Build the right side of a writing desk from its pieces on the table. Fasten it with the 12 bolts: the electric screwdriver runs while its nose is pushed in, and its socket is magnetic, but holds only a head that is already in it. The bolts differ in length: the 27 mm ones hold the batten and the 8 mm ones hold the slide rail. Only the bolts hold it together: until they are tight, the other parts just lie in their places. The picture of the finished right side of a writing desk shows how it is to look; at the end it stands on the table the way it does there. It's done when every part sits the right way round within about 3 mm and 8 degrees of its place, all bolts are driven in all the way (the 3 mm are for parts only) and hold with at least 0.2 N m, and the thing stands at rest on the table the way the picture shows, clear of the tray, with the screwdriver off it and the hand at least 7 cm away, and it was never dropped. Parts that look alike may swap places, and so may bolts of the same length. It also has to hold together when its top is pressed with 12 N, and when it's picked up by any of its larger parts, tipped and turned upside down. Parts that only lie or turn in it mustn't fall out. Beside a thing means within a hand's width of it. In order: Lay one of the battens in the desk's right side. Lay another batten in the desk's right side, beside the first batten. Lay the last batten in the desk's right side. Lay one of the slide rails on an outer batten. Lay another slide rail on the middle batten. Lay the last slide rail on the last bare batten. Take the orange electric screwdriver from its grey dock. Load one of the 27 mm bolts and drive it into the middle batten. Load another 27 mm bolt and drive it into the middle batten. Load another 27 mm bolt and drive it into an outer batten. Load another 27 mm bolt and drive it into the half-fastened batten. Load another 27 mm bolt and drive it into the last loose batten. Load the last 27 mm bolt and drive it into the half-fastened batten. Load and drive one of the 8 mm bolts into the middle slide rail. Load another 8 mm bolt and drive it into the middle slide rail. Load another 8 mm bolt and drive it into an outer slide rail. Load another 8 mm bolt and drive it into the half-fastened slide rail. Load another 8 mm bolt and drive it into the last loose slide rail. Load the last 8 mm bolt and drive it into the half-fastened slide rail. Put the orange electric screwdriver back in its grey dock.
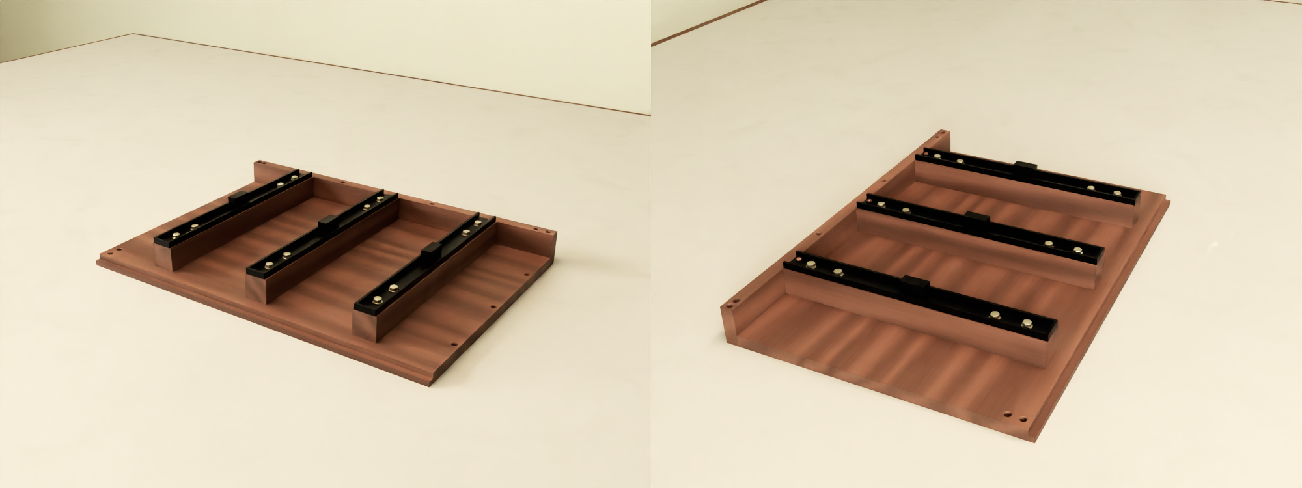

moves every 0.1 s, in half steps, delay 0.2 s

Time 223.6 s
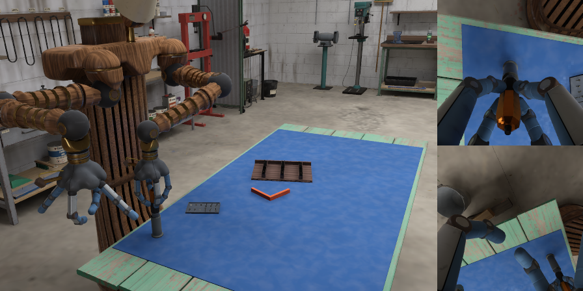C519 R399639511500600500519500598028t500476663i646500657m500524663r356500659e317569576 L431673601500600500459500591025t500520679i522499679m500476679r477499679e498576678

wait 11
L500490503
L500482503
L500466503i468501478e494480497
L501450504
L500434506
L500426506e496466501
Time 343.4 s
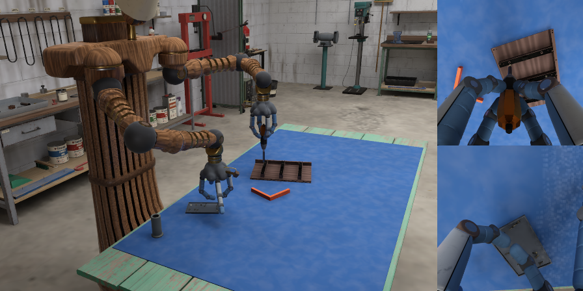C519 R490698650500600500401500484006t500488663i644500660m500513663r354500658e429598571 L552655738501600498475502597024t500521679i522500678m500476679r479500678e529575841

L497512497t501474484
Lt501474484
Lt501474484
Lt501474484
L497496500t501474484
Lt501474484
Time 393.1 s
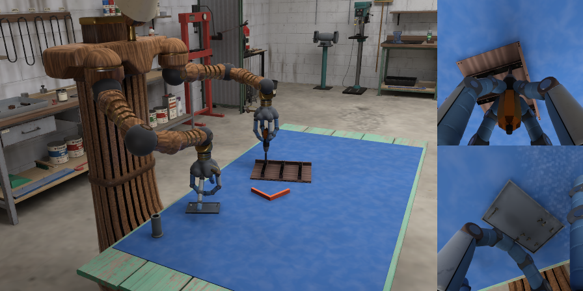C519 R479698660500600500402500521000t500494661i631500670m500507661r366500668e429601572 L559668766501600498475502597024t500521679i522500678m500477679r478500678e510592860

Rt500502499m500497498 L497492500t502474484
Ri502500498r497500498 L499494499t502474484
Ri503500498r493500495 Lt502474484
Ri501500499 L496494498t502474483
Ri499500500r495500496 Lt502474483
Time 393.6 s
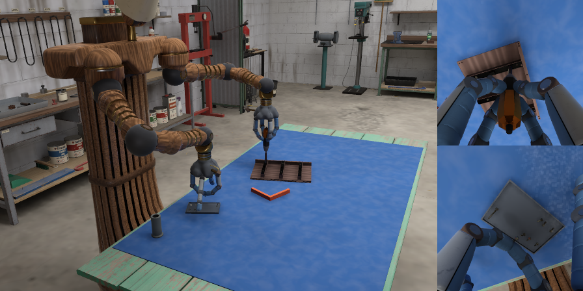C519 R479698660500600500402500521000t500494662i633500669m500507662r372500672e429601572 L559667766501600498475502597025t500521679i522500678m500477679r478500678e510591860

Ri500500499 Lt502474484
Ri498500501 Lt502474484
Ri496500502 Lt502474484
Lt502474483
Lt502474483
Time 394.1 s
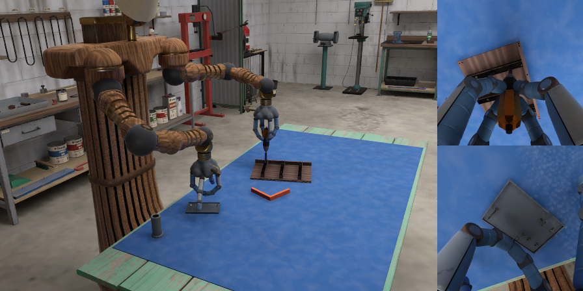C519 R479698660500600500402500521000t500494662i633500667m500507662r369500669e429601572 L559667766501600498475502597025t500521679i522500678m500477679r478500678e510591860

Lt502474483
L497498500t502474484
L497502500t502474484
Lt502474484
L499502499t502474484m501538474
Lt502474484
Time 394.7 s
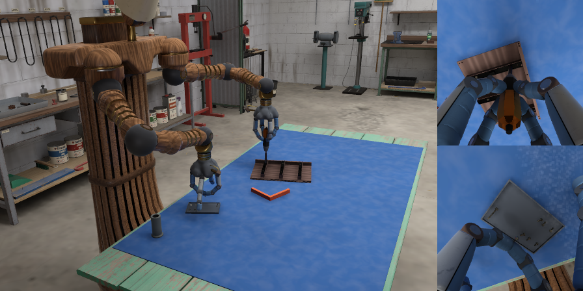C519 R479698660500600500402500521000t500494662i629500670m500507662r369500669e429601572 L559667766501600498475502597025t500521679i522500678m500477679r478500678e510591860

Lt502474484
L497502500t502474484e502516496
L497504500t502474484
L497506500t502474484
Lt502474484
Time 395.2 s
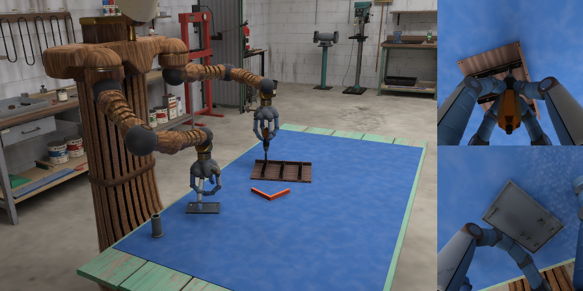C519 R479698660500600500402500521000t500494662i629500670m500507662r369500669e429601572 L559667766501600498475502597024t500521679i522500678m500477679r478500678e510593860

Lt502474484
L497504500t502474484i471505482r531497481
L497506500t502474484i473509483m509538474r533493480
Lt502474484m508538474
Lt502474484i472505483
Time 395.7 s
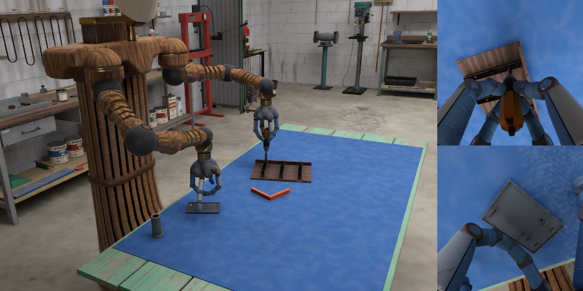C519 R479698660500600500402500521000t500494662i629500670m500507662r369500669e429601572 L559667766501600498474502597024t500521679i520498678m496477679r477502679e510593860

L496506498t502474484i471503482
Lt502474484r530499481
Lt502474484i470502482m500538474
Lt502474484
L499506499t502474484i470501482m499538474r530500481
